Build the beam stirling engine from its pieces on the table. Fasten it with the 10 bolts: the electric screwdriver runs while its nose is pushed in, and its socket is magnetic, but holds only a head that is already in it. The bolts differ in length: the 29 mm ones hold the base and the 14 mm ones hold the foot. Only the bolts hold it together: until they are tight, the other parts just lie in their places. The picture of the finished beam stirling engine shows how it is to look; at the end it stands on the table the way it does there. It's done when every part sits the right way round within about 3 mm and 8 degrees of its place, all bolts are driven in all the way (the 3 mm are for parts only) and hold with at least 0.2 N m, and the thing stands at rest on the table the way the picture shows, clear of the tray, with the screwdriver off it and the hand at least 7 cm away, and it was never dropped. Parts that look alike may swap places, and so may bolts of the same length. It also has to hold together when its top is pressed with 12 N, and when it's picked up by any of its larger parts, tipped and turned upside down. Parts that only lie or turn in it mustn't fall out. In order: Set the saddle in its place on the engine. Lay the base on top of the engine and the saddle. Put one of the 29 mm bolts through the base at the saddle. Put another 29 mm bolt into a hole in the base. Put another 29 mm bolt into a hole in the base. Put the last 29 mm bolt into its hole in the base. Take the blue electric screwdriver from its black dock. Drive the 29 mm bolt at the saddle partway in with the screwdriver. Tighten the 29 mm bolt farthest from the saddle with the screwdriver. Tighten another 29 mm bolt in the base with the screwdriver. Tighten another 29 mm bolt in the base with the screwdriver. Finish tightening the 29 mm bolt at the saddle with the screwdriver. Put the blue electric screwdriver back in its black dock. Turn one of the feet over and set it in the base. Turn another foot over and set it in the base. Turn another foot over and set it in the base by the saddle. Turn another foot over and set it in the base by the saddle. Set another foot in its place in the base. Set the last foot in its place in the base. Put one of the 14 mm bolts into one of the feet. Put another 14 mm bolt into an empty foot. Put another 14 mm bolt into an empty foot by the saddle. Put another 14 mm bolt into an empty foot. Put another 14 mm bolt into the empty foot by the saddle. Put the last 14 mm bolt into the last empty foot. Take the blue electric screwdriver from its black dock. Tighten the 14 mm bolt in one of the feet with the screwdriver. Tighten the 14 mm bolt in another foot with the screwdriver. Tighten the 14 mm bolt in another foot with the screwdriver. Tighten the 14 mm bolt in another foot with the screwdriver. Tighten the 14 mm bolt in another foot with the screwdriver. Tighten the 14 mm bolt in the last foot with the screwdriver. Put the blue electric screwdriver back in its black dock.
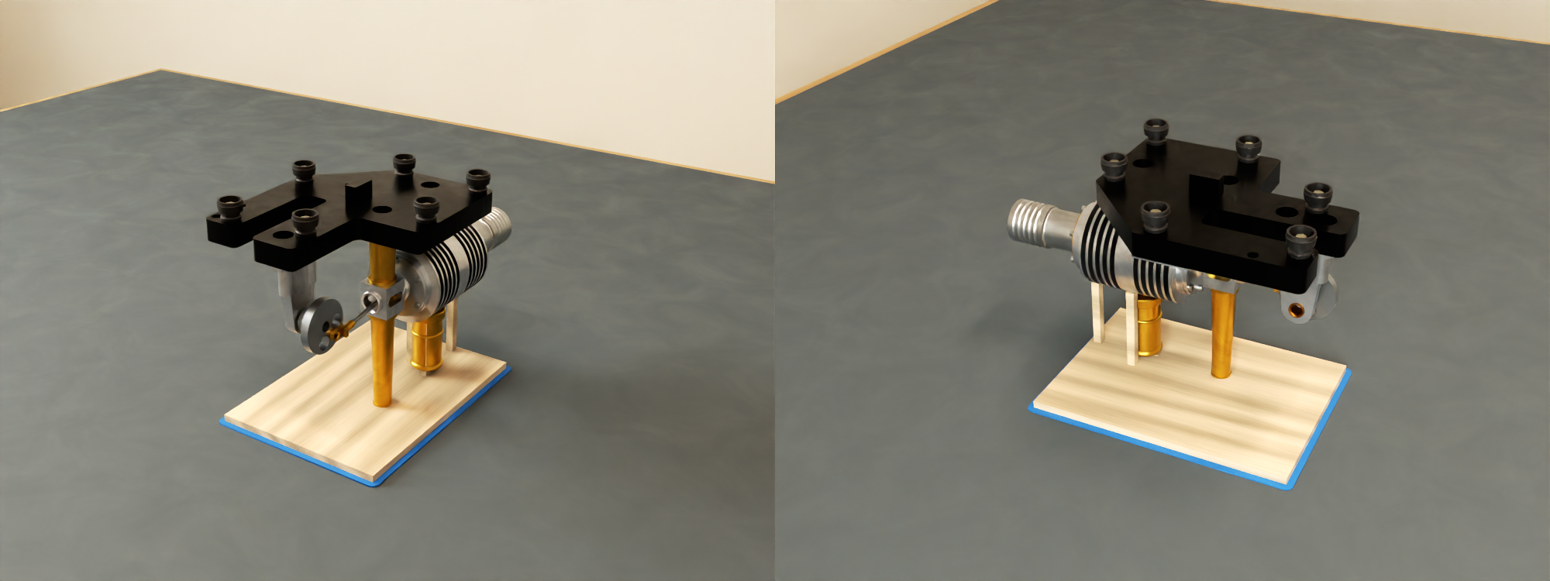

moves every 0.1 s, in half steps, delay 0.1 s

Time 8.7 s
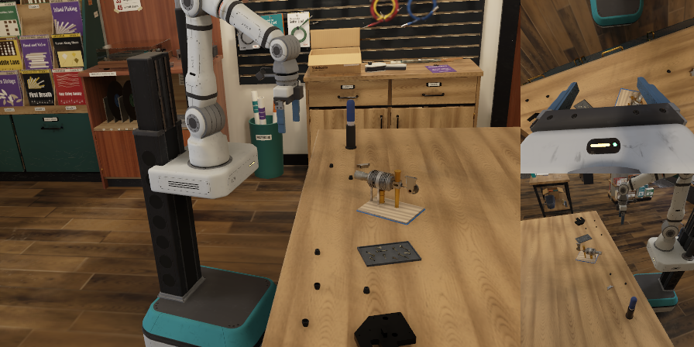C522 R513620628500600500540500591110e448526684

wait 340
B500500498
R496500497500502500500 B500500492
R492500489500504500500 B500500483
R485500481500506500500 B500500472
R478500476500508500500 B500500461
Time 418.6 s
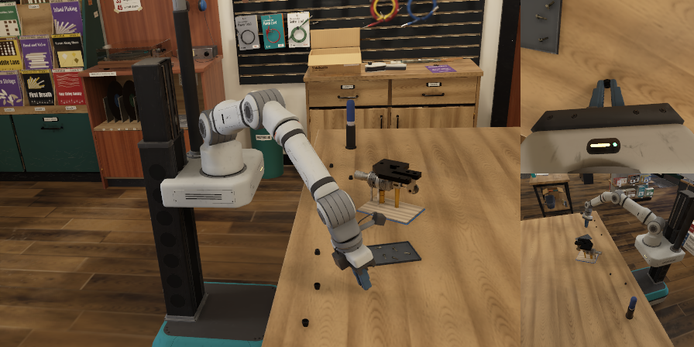C522 R550687512534593513537500407012e495593581

R497504499522500443500
R497504499521500446500
R498504501518500452500
R499504503516500458500
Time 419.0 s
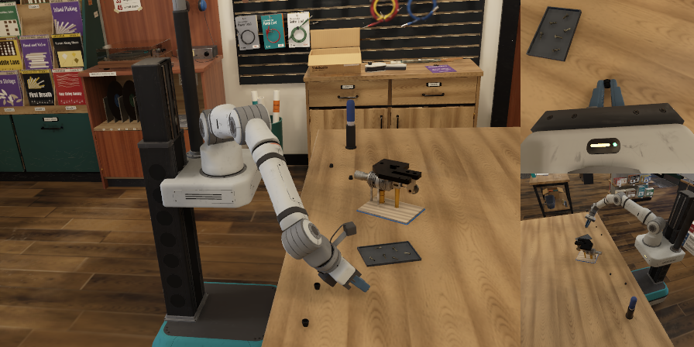C522 R550687512567570526537499407012e485602574

R501502502513500468500
R500504500510500476500
R500504500506500486500
R500510500
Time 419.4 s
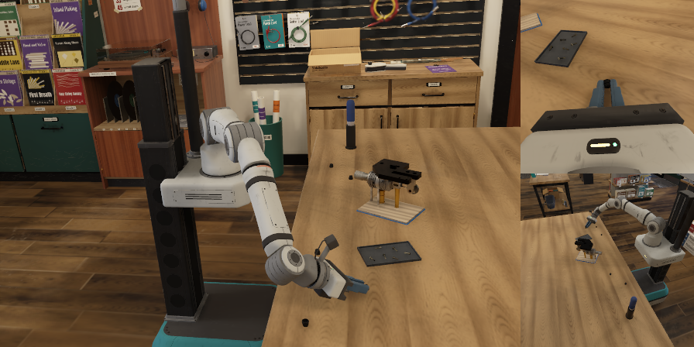C522 R550688512581550531536499407012e481612571

R501510502
R501506502
hold
hold
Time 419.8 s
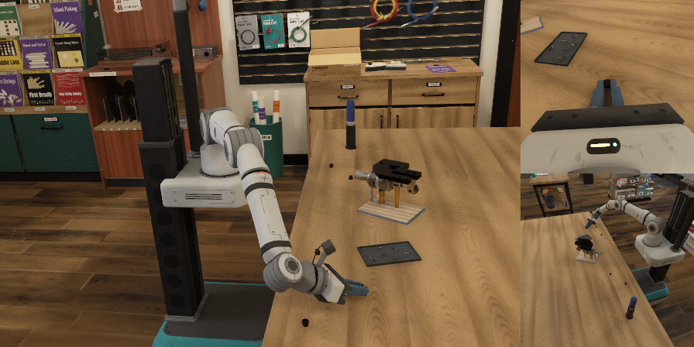C522 R550690512583547532536499407012e481615571

hold
hold
R500500500500500500514
R500500500500500500513
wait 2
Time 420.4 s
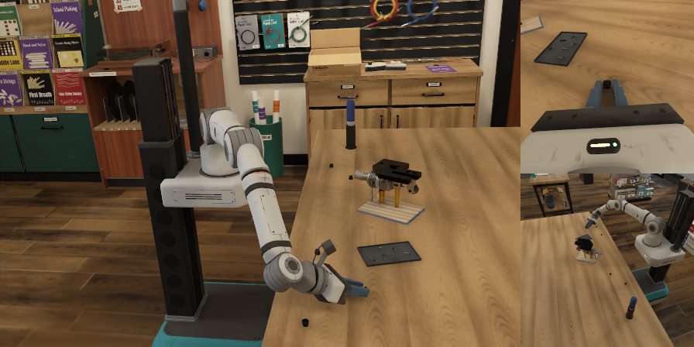C522 R550690512582547532536499407024e481615571

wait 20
R500492500
R500482500
R500476500497500506500
R497478499492498520500
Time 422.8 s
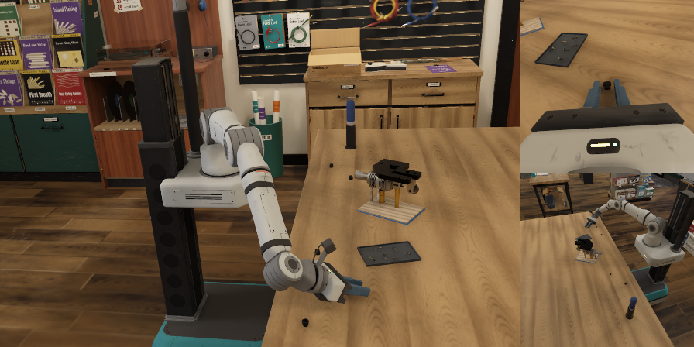C522 R550688512582547532536499407025e481613571

R498476501487498534500
R499474503481498546500
R501472502478498552500
R505474502479498554500
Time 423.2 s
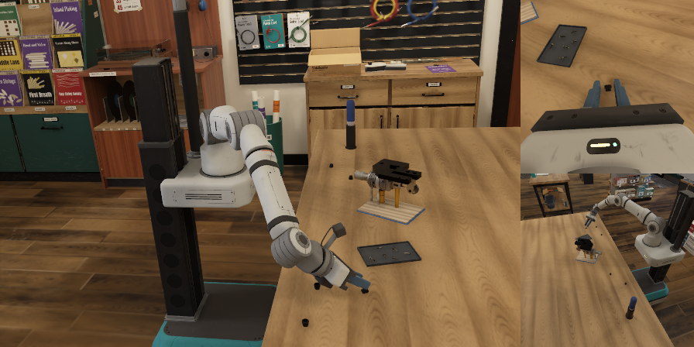C522 R550684512570566528537499407025e484601574

R510482502479498554500
R514496504478498552500
R513510502480498547500
R505522502481500542500
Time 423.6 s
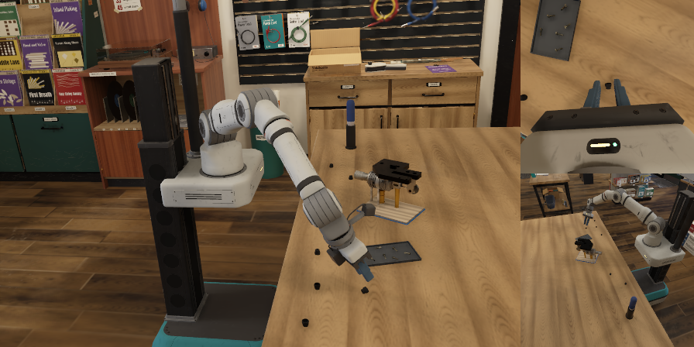C522 R551680513540590517539500408025e493590581

R500524500485500535500
R497522499488500529500
R497516499491500521500
R496512500494500514500
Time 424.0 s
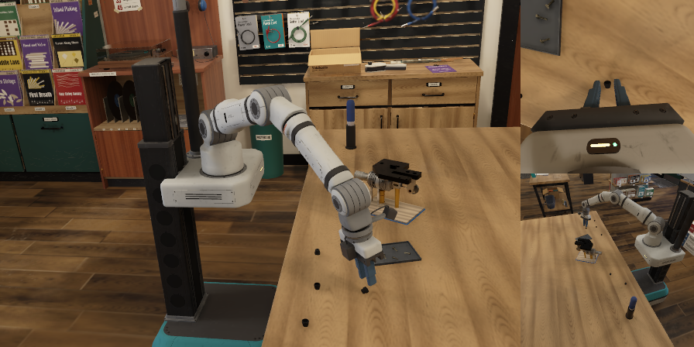C522 R552685513516599506539499408025e501591585

R498504501496498509500
hold
hold
hold
